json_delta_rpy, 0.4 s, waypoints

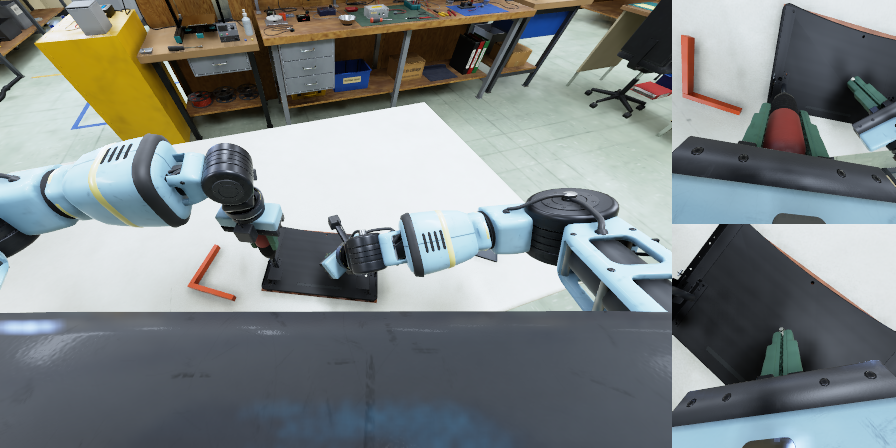R 424 14 790, 36 36 -86, 71 -71 0, 2. L 402 163 914, -2 0 -100, -11 -99 0, 36. Base. Head 0 56. Camera 151 0 1363, 56 0 -83, 0 -100 0

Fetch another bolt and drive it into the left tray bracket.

{"right": {"position": {"x": 0.1, "y": 0.0, "z": -5.9}, "rotation": {"roll": -0.2, "pitch": 0.4, "yaw": -0.1}, "grip": 0.00}, "left": {"position": {"x": -0.7, "y": -0.6, "z": 41.3}, "rotation": {"roll": -0.3, "pitch": 0.1, "yaw": 0.0}, "grip": 0.00}, "base": {"forward": -0.1, "left": 0.2, "turn_left": 0.0}}
